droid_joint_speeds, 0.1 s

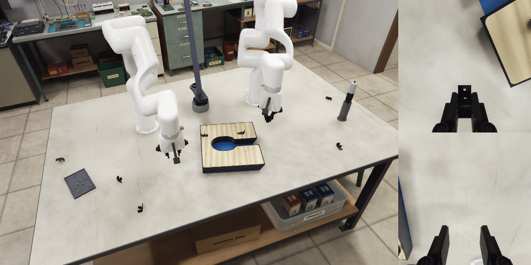R joints 43 2 -35 134 5 60 8, 418 -264 110, -27 2 -96, -6 -100 -1, 40. L joints 33 -24 -18 160 -10 43 -21, 347 244 111, 0 0 -100, -71 -70 0, 16. Camera 1276 -384 923, -74 21 -64, 32 95 -6

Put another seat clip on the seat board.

[-0.39, 0.47, -0.21, -0.44, 0.59, 0.31, 0.15, 0.55, 0.22, 0.00, 0.48, 0.06, 0.39, -0.06, 1.03, 0.90]
